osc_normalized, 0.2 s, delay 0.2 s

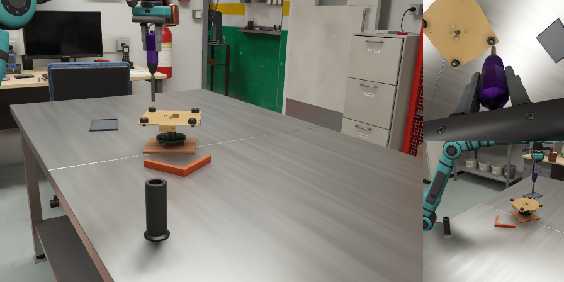R 711 444 295, 0 0 -100, -64 77 0, 34. Base. Camera 198 -794 398, 49 82 -29, 86 -51 2

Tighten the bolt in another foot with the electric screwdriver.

[-0.015, -0.025, -0.006, 0.000, 0.000, 0.000, 0.57, 0.000, 0.000, 0.000]
